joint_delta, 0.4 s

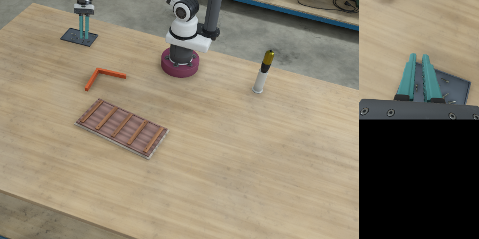R joints 101 62 70 9 87 18, 43 -447 811, 58 20 -79, 31 -95 -2, 11. Camera 1196 291 1781, -65 -14 -75, -31 95 9

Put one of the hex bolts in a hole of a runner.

R527609329447606458500
